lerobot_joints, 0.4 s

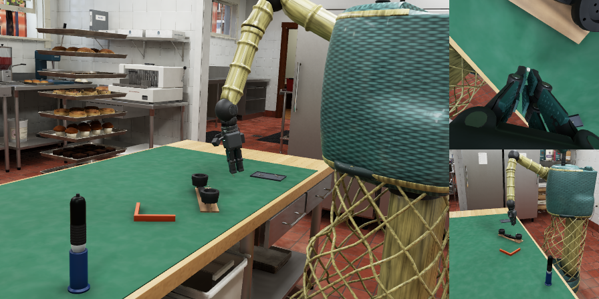R joints 122 -8 30 114 -54 -35 20, 539 27 114, -13 -19 -97, 83 -56 0, 6. Torso joints 744. Base. Camera -456 1397 523, 60 -78 -20, -78 -62 5
{"j1.pos": 121.8, "j2.pos": -8.2, "j3.pos": 29.8, "j4.pos": 113.7, "j5.pos": -53.7, "j6.pos": -35.3, "j7.pos": 20.3, "grip.pos": 5, "t1.pos": 744.3, "forward.pos": 0.0, "left.pos": 0.0, "turn_left.pos": 0.0}

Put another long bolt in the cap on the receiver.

{"j1.pos": 123.6, "j2.pos": -11.5, "j3.pos": 33.2, "j4.pos": 115.9, "j5.pos": -61.7, "j6.pos": -29.7, "j7.pos": 17.3, "grip.pos": 0, "t1.pos": 743.5, "forward.pos": 0.0, "left.pos": 0.0, "turn_left.pos": 0.0}
